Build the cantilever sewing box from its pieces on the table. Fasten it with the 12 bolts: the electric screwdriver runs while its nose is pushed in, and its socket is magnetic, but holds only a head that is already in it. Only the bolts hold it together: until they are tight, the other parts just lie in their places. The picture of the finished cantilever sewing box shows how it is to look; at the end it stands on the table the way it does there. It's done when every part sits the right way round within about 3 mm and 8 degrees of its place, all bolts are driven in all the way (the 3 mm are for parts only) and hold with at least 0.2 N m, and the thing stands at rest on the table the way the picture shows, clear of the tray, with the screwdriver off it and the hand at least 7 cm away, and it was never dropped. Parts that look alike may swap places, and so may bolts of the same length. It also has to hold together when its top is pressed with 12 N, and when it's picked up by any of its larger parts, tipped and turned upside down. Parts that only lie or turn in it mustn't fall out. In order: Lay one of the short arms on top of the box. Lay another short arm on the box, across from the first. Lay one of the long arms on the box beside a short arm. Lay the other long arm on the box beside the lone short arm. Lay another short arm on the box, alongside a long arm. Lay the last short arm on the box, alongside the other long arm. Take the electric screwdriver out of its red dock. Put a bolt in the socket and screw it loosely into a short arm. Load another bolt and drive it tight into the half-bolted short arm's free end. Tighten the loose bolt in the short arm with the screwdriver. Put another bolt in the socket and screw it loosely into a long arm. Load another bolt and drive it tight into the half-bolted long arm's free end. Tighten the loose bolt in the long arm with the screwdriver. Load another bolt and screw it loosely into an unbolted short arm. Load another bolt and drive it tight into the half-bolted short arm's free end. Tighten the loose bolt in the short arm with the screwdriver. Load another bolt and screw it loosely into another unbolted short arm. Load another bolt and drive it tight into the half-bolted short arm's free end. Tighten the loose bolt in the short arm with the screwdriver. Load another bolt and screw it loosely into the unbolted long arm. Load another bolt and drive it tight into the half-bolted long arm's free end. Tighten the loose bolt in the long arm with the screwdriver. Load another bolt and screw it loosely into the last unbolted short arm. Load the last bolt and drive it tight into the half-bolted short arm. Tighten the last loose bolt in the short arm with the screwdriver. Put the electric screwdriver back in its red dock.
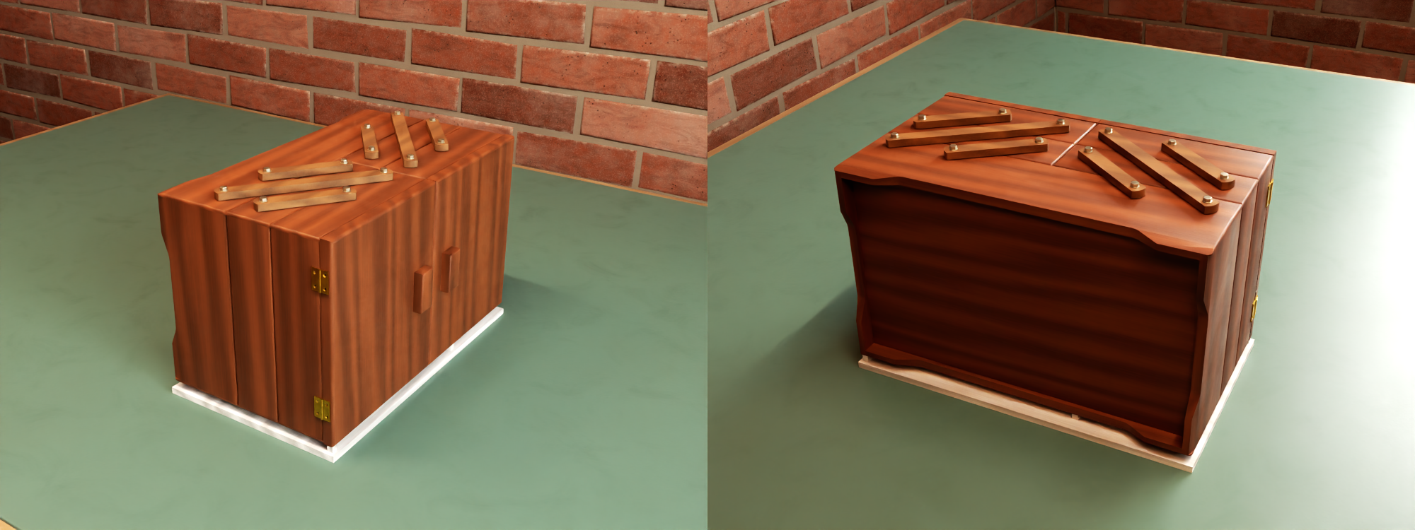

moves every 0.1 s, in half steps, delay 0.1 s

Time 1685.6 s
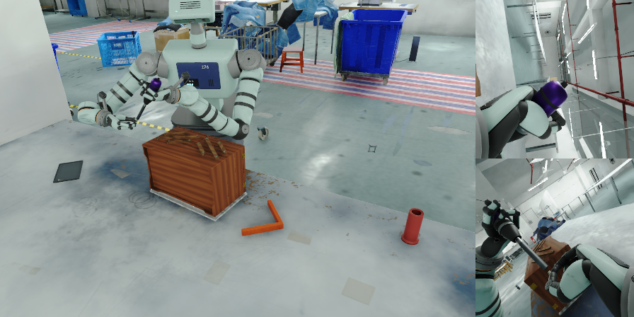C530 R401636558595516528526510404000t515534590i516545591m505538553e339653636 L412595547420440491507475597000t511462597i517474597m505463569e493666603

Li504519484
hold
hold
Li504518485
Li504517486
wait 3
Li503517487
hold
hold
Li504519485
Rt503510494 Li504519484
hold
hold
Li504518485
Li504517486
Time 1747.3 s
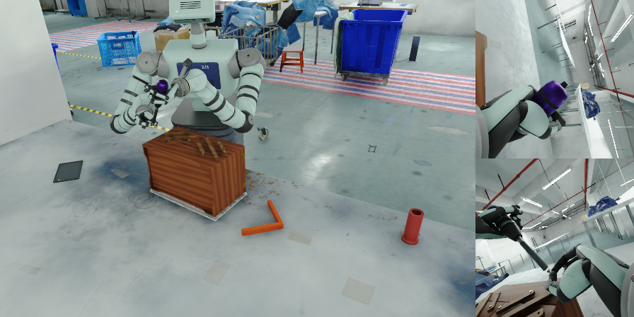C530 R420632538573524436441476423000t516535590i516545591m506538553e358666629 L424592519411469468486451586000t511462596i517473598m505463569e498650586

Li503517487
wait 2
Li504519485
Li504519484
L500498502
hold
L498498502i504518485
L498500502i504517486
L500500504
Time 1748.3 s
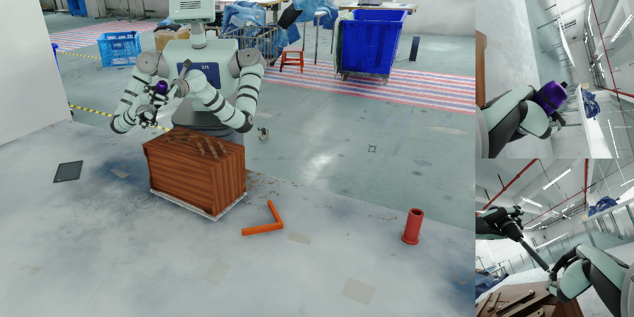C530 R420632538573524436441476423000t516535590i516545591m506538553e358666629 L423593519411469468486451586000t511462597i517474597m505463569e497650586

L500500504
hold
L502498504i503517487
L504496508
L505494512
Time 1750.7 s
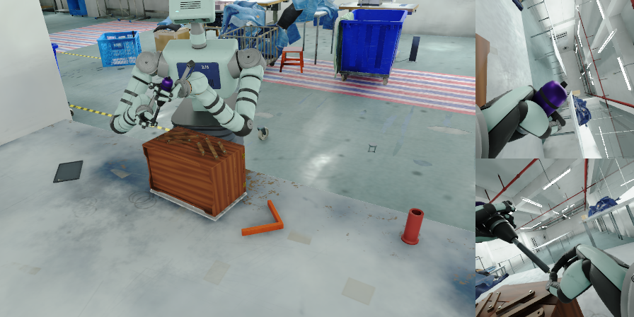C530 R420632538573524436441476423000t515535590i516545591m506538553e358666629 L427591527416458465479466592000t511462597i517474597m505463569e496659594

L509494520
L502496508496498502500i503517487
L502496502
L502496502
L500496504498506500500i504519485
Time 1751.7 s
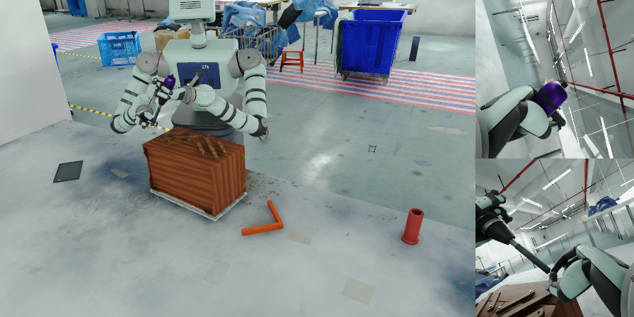C530 R420632538573524436441476423000t515535590i516545591m506538553e358666629 L427590534416446508515490598000t511462597i517473597m505463569e518653587

L509496516476548507500
L508498508486526503500i504519484
R500496502 L504496504
hold
L500494504500502500500i504517486
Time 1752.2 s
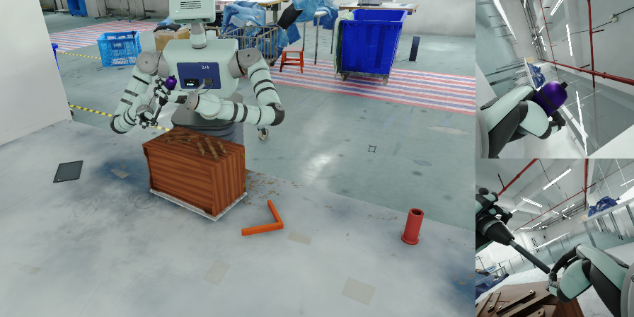C530 R420632538573524436441476423000t516535590i516545591m506538553e358666629 L428590537422445532536502593000t511462597i517474597m505463569e528641582

hold
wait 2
L500496502
Rt501507495i501493495 Li503517487
Rt500502499i500498499
Rt500499500i500501500
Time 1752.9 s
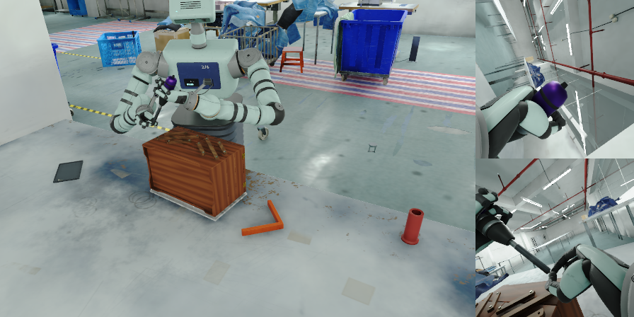C530 R420632538573524436441476423000t516535590i516545591m506538553e358666629 L428590536423445532537502593000t511462596i517473598m505463569e528640581

Rt500498500i500502500 Li504519485
Rt500497500i500503500 Li504519484
Rt500497500i500503500
Rt500495500i500504500m500499503
Ri499504500m500500505 Li504518485
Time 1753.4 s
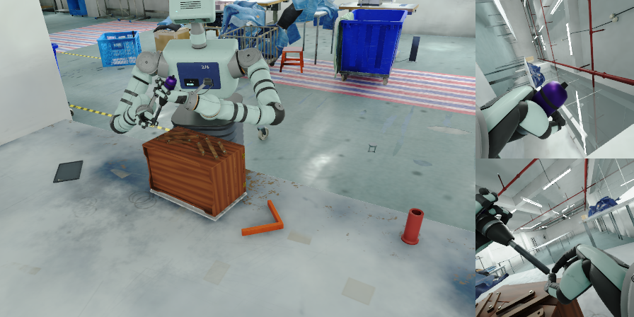C530 R420632538573524436441476423000t515532590i516548591m506538553e358666629 L428590536423445532537502593000t511462597i517474597m505463569e528640581

Rt499496500m500500505 Li504517486
Rm500500505
Rm500500504
Rm500500502
Rm500500502 Li503517487
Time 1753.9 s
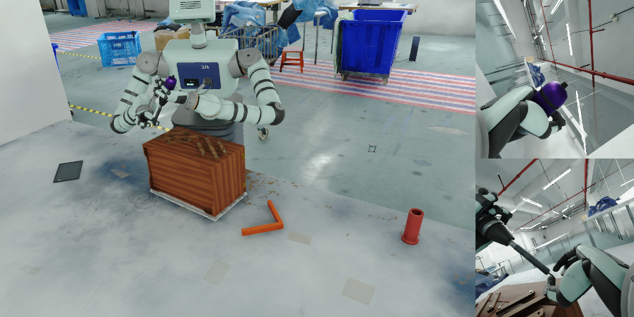C530 R420632538573524436441476423005t515527590i515552591m506537560e358666629 L428590536423445532537502593000t511462597i517474597m505463569e528640581

hold
hold
Rm500500501 Li504519485
Li504519484
hold
hold
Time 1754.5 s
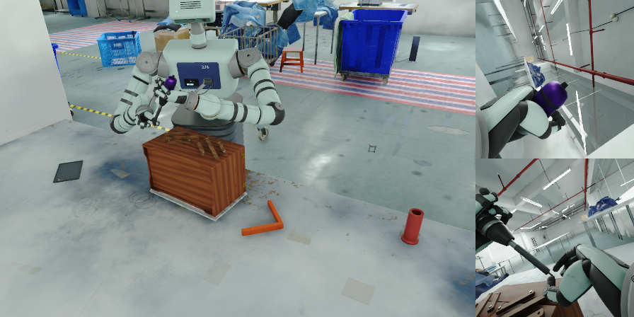C530 R420632538573524436441476423005t515527590i515552591m506537562e358666629 L428590536423445532537502593000t511462597i517474597m505463569e528640581

Li504518486
hold
hold
Li504519484
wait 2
Li504518486
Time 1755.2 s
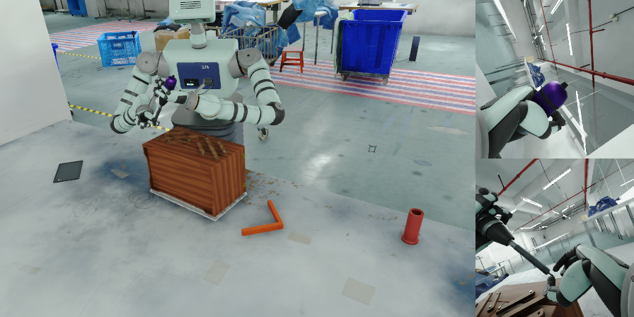C530 R420632538573524436441476423005t515527590i515552591m506537562e358666629 L428590536423445532537502593000t511462597i517474597m505463569e528640581

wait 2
R500498504 L502494502i504519484
R496496508 L504490502
R491494511500500504500 L504484502498498498500
R487492513504498508500 L504476502498496494500i504518486
R487494511509496514500 L500476504497494488500
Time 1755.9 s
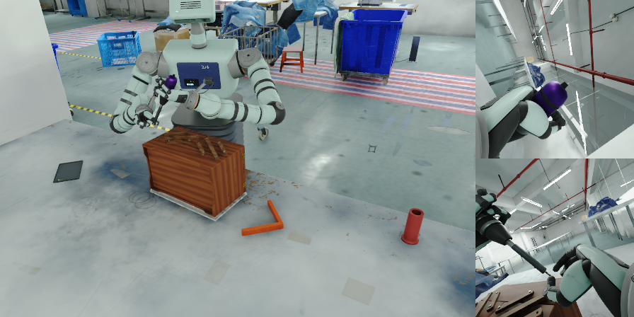C530 R419631539573526436441476423005t515527590i515552591m506537562e356665630 L429588536422446532536502593000t511462597i517474597m505463569e529638581

R490494509511494521500e457456480 L495480510497490480500
R492496504513490525500 L491484513497488476500i504519484
R494496500515490527500 L487494515496486472500
R496496500516492529500 L483502515496486470500
R498498500516490529500 L481510515496486470500i504518486e500482492
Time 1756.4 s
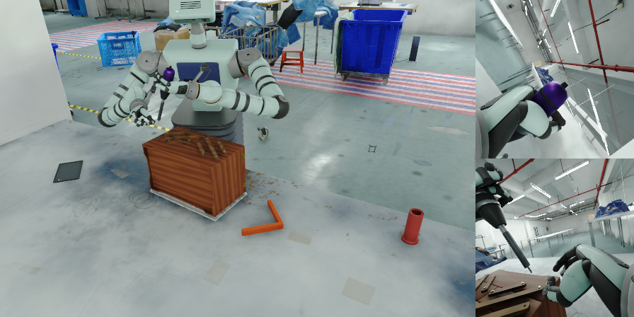C530 R416632540569549446452474416005t515527590i515552591m506537562e346652623 L426586538410464524526498597000t511462597i517474597m505463569e533630578

R498498498515490527500 L477516515496486470500
R496498498514492527500 L475520511496486472500
R496498500511492523500 L476520509497486474500i504519484e489480491
R498496502509494516500 L480520507497490480500
R500496504507496510500 L486518507497494486500
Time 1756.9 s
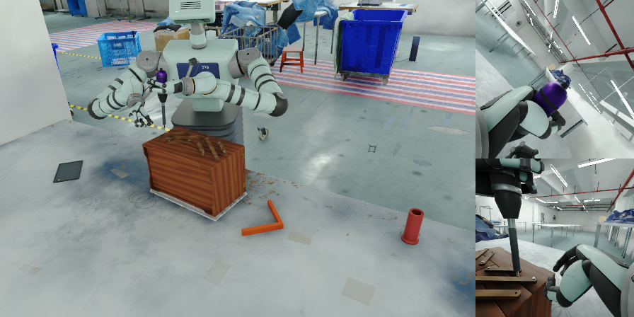C530 R414633540558570458466475410005t515527590i515552591m506537562e342640618 L419593540401489512513496599000t511462597i517473598m505463569e530628577

L494512504i504518486
L500506504
R502496502 L502502504500500498500
Li504519484
L500496502
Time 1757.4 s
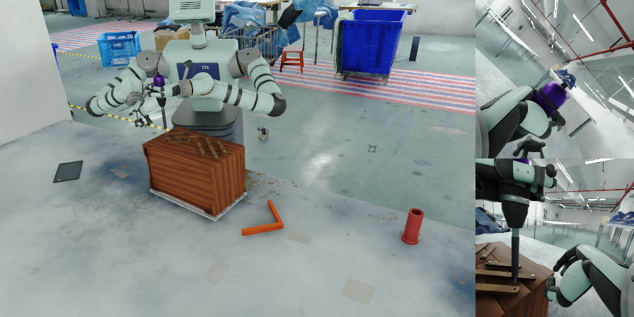C530 R414633540556573461467476409005t515527590i515552591m506537562e341639617 L418596540401493510511496599000t511462596i517473598m505463569e529629577

hold
Li504518486
hold
hold
Li504519484
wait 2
Li504518486
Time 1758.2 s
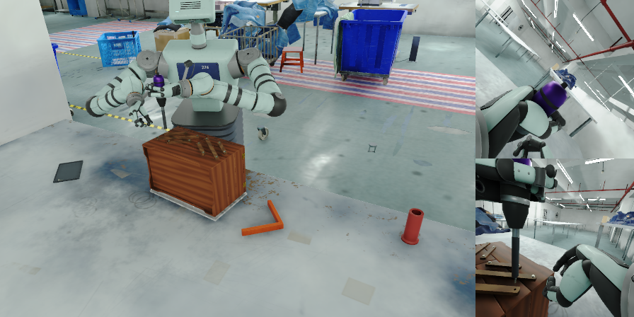C530 R414633540557572461467476409005t515527590i515552591m506537562e341639617 L418596540401493510511496599000t511462597i517474597m505463569e529629577

hold
hold
Li504519484
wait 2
Li504518486
hold
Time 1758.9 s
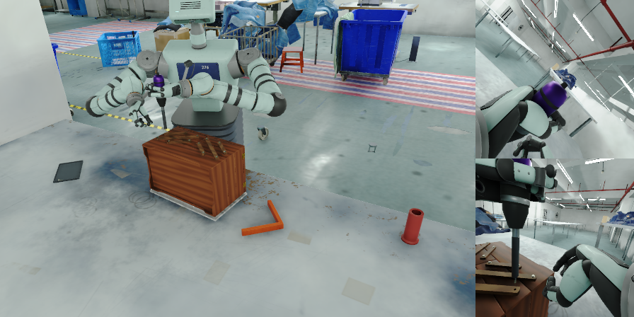C530 R414633540557572461467476409005t515527590i515552591m506537562e341639617 L418596540401493510511496599000t511462596i517473598m505463569e529629577

hold
Li504519484
hold
hold
Li504518486
hold
hold
Li504519484
hold
hold
Li504518486
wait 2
Li504519484
hold
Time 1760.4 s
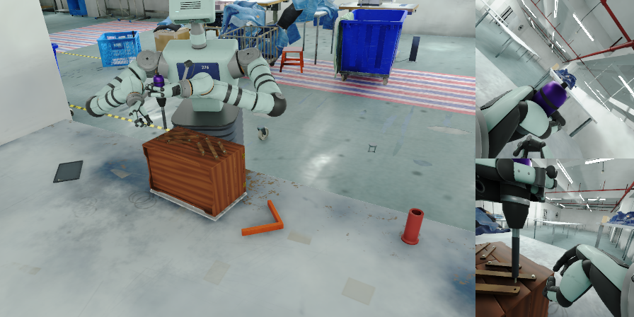C530 R414633540557572461467476409005t515527590i515552591m506537562e341639617 L418596540401493510511496599000t511462597i517473598m505463569e529629577

hold
Li504518486
hold
hold
Li504519484
hold
hold
Li504518486
hold
hold
Li504519484
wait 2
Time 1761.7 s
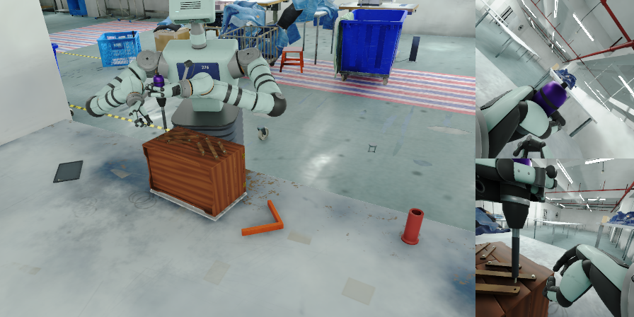C530 R414633540557572461467476409005t515527590i515552591m506537562e341639617 L418596540401493510511496599000t511462597i517474597m505463569e529629577

Li504518486
hold
hold
Li504519484
hold
hold
Li504518486
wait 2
Li504519484
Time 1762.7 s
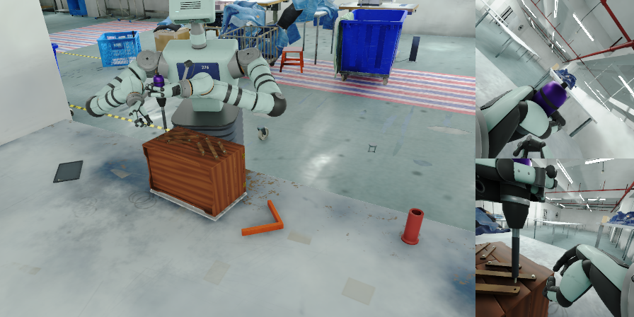C530 R414633540557572461467476409005t515527590i515552591m506537562e341639617 L418596540401493510511496599000t511462597i517473598m505463569e529629577

hold
hold
Li504518486
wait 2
Li504519484
hold
L500498508
L497500514i504518486
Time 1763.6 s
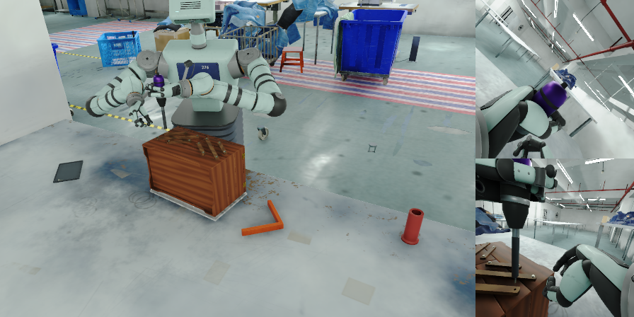C530 R414633540557572461467476409005t515527590i515552591m506537562e341639617 L418597540401493510511496599000t511462597i517474597m505463569e529629577

L497500514
L498500508
L500500504i504519484
L500500504
hold
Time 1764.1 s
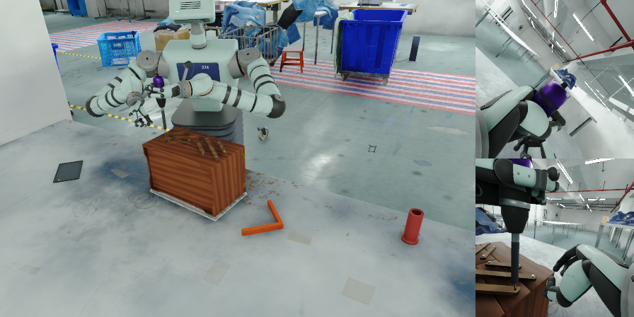C530 R414633540557572461467476409005t515527590i515552591m506537562e341639617 L417598542401493510511496599000t511462597i517473597m505463569e528631577

L502498504i504518486
L502498504
hold
Li504519484
hold
hold
Li504518486
hold
hold
Li504519484
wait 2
Li504518486
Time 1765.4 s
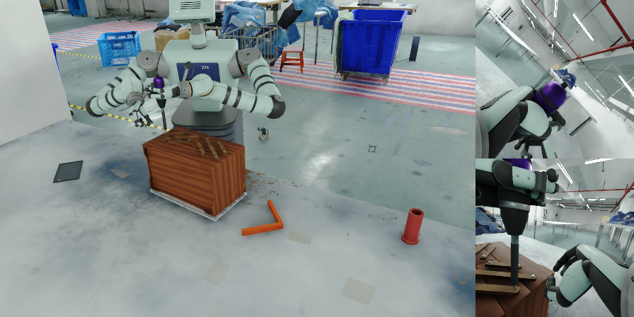C530 R414633540557572461467476409005t515527590i515552591m506537562e341639617 L417598542401493510511496599000t511462597i517473598m505463569e528632577

hold
hold
Li504519484
hold
hold
Li504518486
L500498502
hold
Li504519484
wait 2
Li504518486
hold
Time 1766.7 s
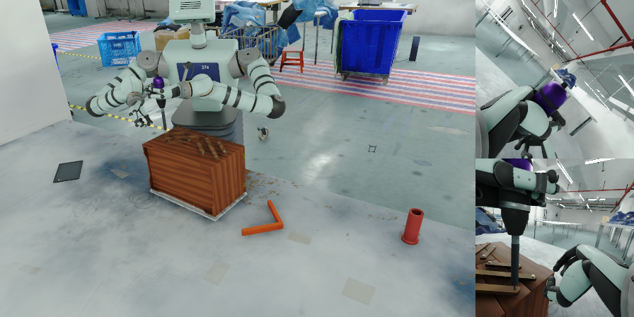C530 R414633540557572461467476409005t515527590i515552591m506537562e341639617 L417598542401494510511496599000t511462597i517474597m505463569e528631577

hold
Li504519484
hold
hold
Li504518486
hold
hold
Li504519484
hold
hold
Li504518486
hold
hold
Li504519484
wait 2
L502494504i504518486
L502492504
L500490502
Li504519484
hold
L502496504
L502498502i504518486
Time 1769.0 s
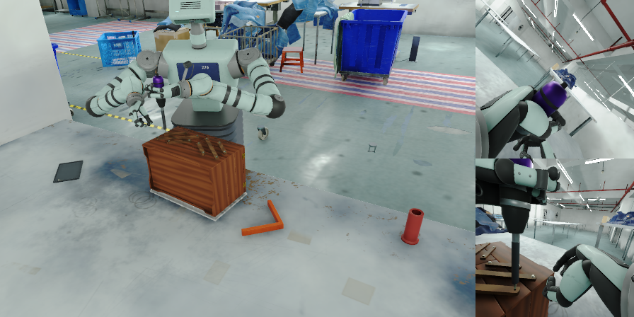C530 R414633540557572461467476409005t515527590i515552591m506537562e341639617 L417598542401493510511496599000t511462597i517474597m505463569e528631577

L502500502
L500500504
L500498504i504519484
hold
hold
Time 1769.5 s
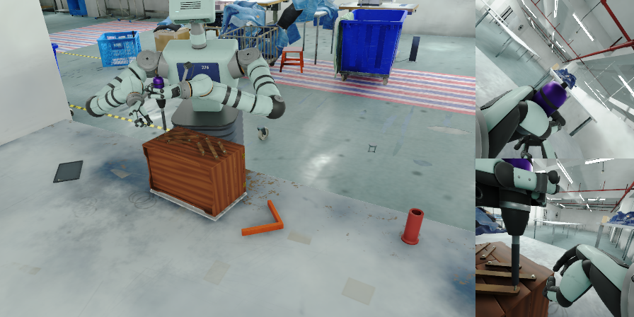C530 R414633540557572461467476409005t515527590i515552591m506537562e341639617 L417598542401493510511496599000t511462597i517474597m505463569e528632577

Li504518486
hold
hold
Li504519484
hold
hold
Li504518486
hold
hold
Li504519484
hold
hold
Li504518486
hold
hold
Li504519484
L502498504
hold
L500498502i504518486
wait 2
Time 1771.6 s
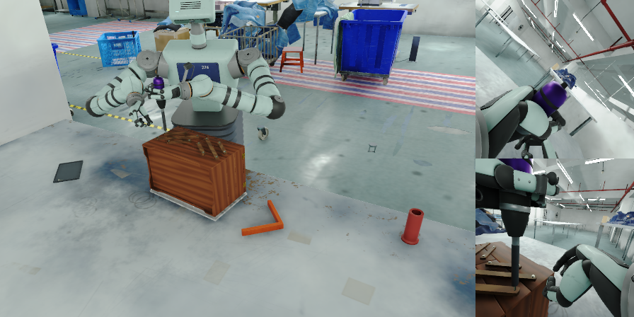C530 R414633540557572461467476409005t515527590i515552591m506537562e341639617 L417599542401493510511496599000t511462597i517473598m505463569e528632578

Li504519484
hold
hold
Li504518486
hold
hold
Li504519484
hold
hold
Li504518486
hold
hold
Li504519484
hold
hold
Li504518486
hold
hold
Li504519484
hold
hold
Li504518486
hold
hold
Li504519484
hold
hold
Li504518486
hold
hold
Li504519484
hold
hold
Li504518486
hold
hold
Li504519484
hold
hold
Li504518486
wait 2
Li504519484
L502496504
hold
L502498504i504518486
L502498504
L504498506
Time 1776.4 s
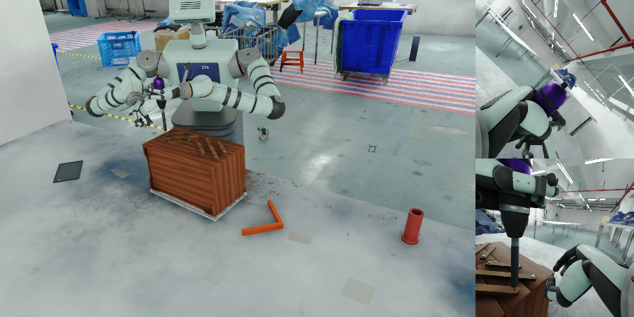C530 R414633540557572461467476409005t515527590i515552591m506537562e341639617 L417599542401493510511496599000t511462597i517473598m505463569e528632578

L502500504i504519484
L502502502
L500502502
L500500502i504518486
L502502498
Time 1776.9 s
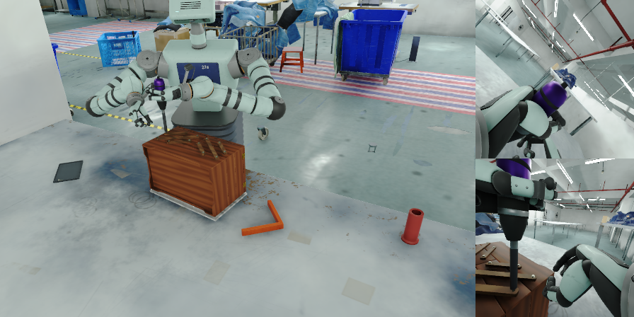C530 R414633540556572460467476409005t515527590i515552591m506537562e341639617 L417600542401493510511496599000t511462597i517474597m505463569e529633578

L504500494
L506500494i504519484
L506500494
hold
L502498502i504518486
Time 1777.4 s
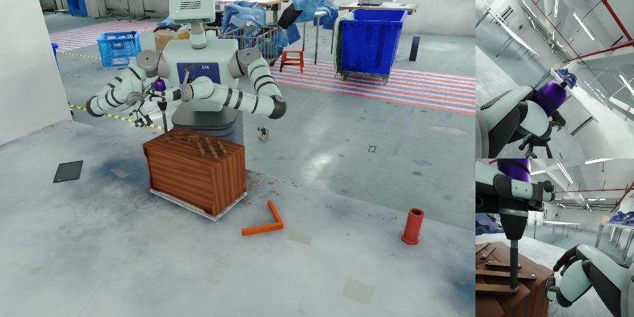C530 R414633540557572461467476409005t515527590i515552591m506537562e341639617 L418600541401494510511496599000t511462597i517474597m505463569e529632578

L498498508e500500500
L497498512
Li504519484
hold
hold
Li504518486
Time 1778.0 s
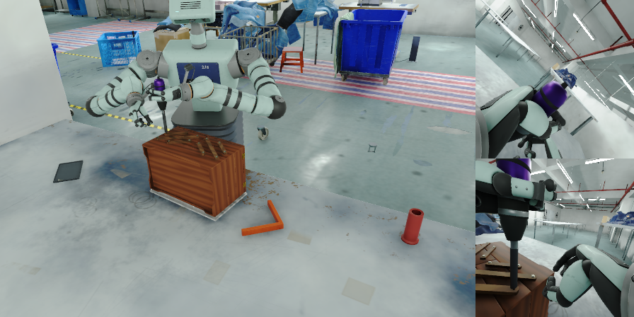C530 R414633540557572461467476409005t515527590i515552591m506537562e341639617 L418600542401494510511496599000t511462596i517473598m505463569e529632578

hold
hold
Li504519484
hold
hold
Li504518486
hold
hold
Li504519484
hold
hold
Li504518486
hold
hold
Li504519484
hold
hold
Li504518486
hold
hold
Li504519484
hold
hold
Li504518486
hold
hold
Li504519484
hold
hold
Li504518486
hold
hold
Li504519484
hold
hold
Li504518486
hold
hold
Li504519484
hold
hold
Li504518486
hold
hold
Li504519484
hold
hold
Li504518486
hold
hold
Li504519484
hold
hold
Li504518486
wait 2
Li504519484
L502500502
L500502502
L500504502i504518486
L502504502
hold
Li504519484
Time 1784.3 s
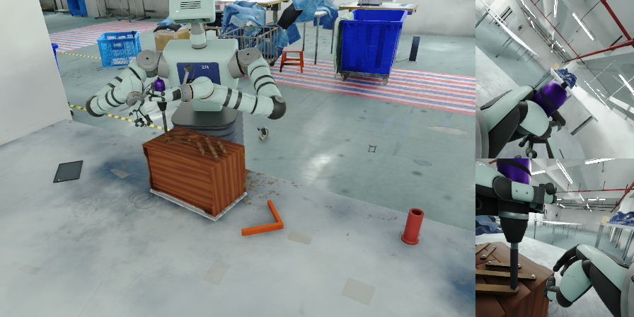C530 R414633540557572460467476409005t515527590i515552591m506537562e341639617 L418601542401494510511497599000t511462597i517473598m505463569e529633578

hold
hold
Li504518486
hold
hold
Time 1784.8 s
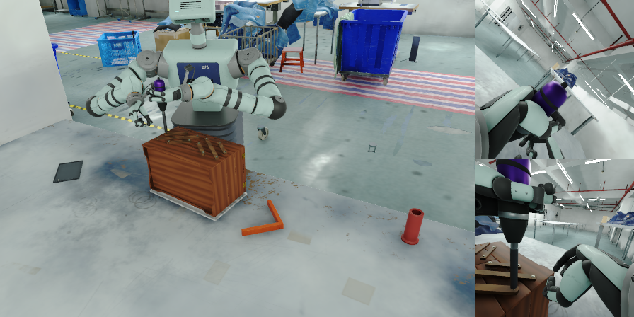C530 R414633540557572461467476409005t515527590i515552591m506537562e341639617 L418601542401494510511497599000t511462597i517473598m505463569e529633578

Li504519484
hold
hold
Li504518486
hold
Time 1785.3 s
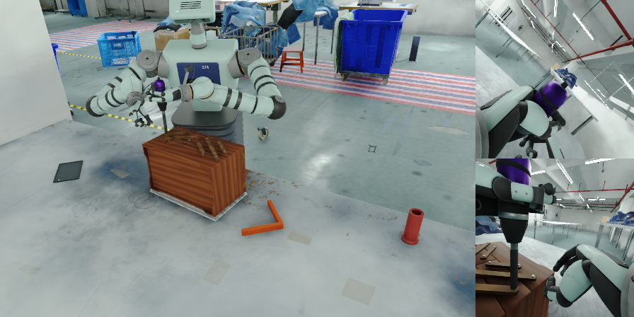C530 R414633540557572461467476409005t515527590i515552591m506537562e341639617 L418601542401494510511497599000t511462597i517474597m505463569e529633578

hold
Li504519484
hold
hold
Li504518486
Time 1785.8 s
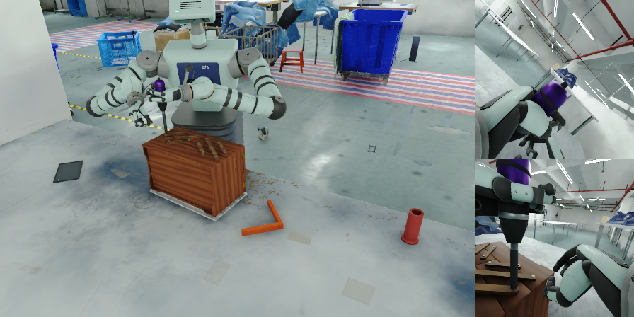C530 R414633540557572460467476409005t515527590i515552591m506537562e341639617 L418601542401494510511496599000t511462597i517474597m505463569e529633578

hold
hold
Li504519484
hold
hold
Li504518486
hold
hold
Li504519484
hold
hold
Li504518486
hold
hold
Li504519484
hold
hold
Li504518486
hold
hold
Li504519484
hold
hold
Li504518486
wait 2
Li504519484
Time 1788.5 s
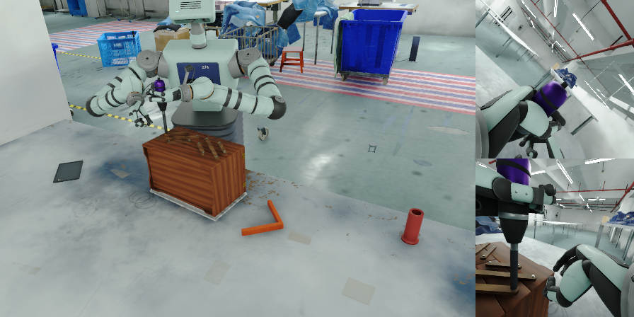C530 R414633540557572460467476409005t515527590i515552591m506537562e341639617 L418601542401494510511496599000t511462596i517473598m505463569e529633578

hold
L502494504
L502488504i504518486
L500482502
L500478504
L502480504i504519484
